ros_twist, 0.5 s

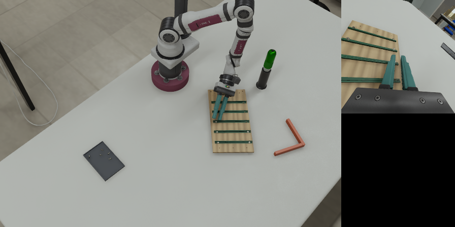R 309 -36 46, 40 -80 -45, -74 -57 34, 13. Camera 769 -769 1345, -39 39 -83, 71 71 0

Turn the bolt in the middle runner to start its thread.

twist: {linear: {x: 0.001, y: 0.002, z: 0.006}, angular: {x: 0.90, y: 0.96, z: -0.25}}
gripper: {position: 0.000}
